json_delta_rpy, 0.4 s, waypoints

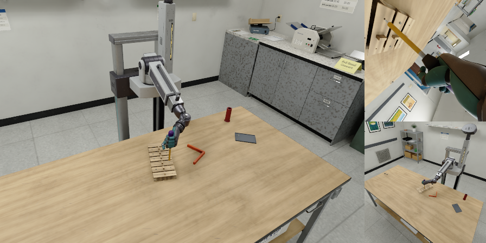R 635 -234 944, -11 -99 -9, 97 -9 -22, 0, tips 36 64 102, 19 31 73, 5 29 74, -8 26 68, -20 28 67. Base. Camera 1591 -749 1815, -69 47 -55, 53 85 6

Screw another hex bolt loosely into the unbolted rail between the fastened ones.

{"arm": {"position": {"x": 1.4, "y": 0.1, "z": -1.7}, "rotation": {"roll": 0.3, "pitch": 0.0, "yaw": 0.0}, "thumb": {"thumb_x": -1.3, "thumb_y": 1.3, "thumb_z": -0.5}, "index": {"index_x": 1.2, "index_y": -1.0, "index_z": -3.9}, "middle": {"middle_x": 0.0, "middle_y": -0.2, "middle_z": -0.2}, "ring": {"ring_x": -0.4, "ring_y": -0.5, "ring_z": -4.1}, "little": {"little_x": 1.9, "little_y": 1.1, "little_z": -15.0}}}
